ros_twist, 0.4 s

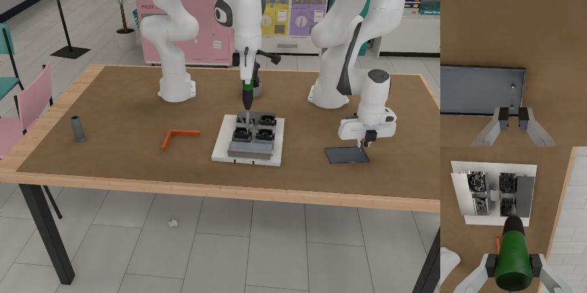R 483 18 319, 0 2 -100, 100 0 0, 37. L 460 452 48, 1 0 -100, -20 98 0, 11. Camera 1746 107 939, -80 -12 -59, -13 99 -3

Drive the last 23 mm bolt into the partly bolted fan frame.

right_twist: {linear: {x: 0.001, y: -0.002, z: -0.006}, angular: {x: 0.00, y: 0.00, z: 0.00}}
right_gripper: {position: 0.000}
left_twist: {linear: {x: 0.000, y: 0.000, z: 0.000}, angular: {x: 0.00, y: 0.00, z: 0.00}}
left_gripper: {position: 0.011}
